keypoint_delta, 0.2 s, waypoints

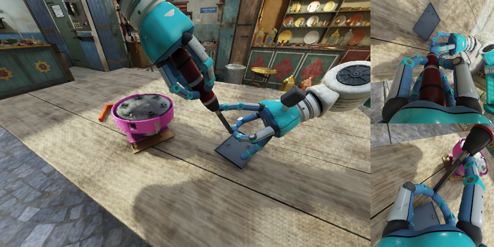R 113 199 222, -84 54 0, 12 18 98, 0, tips 0 -6 111, 76 0 122, 0 7 112, -75 0 122. L 29 84 228, 61 79 -2, 60 -44 67, 23, tips 0 18 122, 20 0 122, 0 -18 122, -16 0 122. Base. Head 7 37. Camera 319, 0 60 80, 100 0 0

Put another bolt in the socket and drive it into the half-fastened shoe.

R500500500499499495500501504t500497499i500500500m500502500r500500500 L500500500491506490509492511t502477485i464498473m508534475r529498481 B500500500 E499500
